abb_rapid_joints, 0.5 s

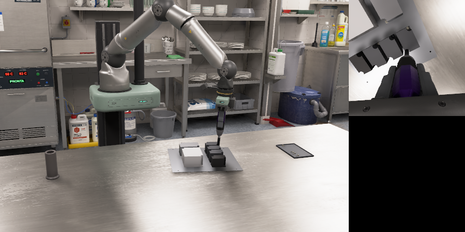R joints -32 49 10 86 -8 49 -11, 491 360 146, -6 -3 -100, -82 57 3, 31. Torso joints 583. Base. Camera 1755 -285 595, -90 31 -29, 32 95 2
MoveAbsJ [-31.8,49.0,9.6,86.3,-8.2,49.1,-10.7], vmax, fine, tool0;
g_MoveTo 30.7;
Set_torso [583.4];
Set_base [0.0,0.0,0.0];

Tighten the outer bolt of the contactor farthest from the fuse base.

MoveAbsJ [-35.6,49.1,4.1,86.5,-3.3,48.6,7.7], vmax, fine, tool0;
g_MoveTo 20.7;
